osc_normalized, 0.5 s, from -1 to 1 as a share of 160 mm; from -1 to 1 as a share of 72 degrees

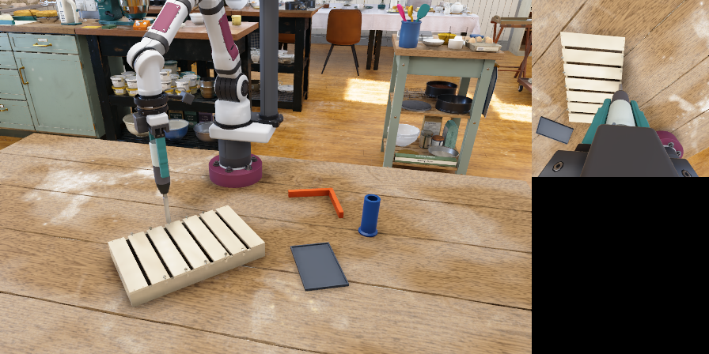R 355 -63 954, 0 1 -100, -73 -69 0, 35. Camera 1113 360 1376, -86 -20 -47, -23 97 0

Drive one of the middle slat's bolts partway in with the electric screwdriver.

[-0.001, 0.009, -0.028, 0.000, 0.000, 0.000, 0.97]
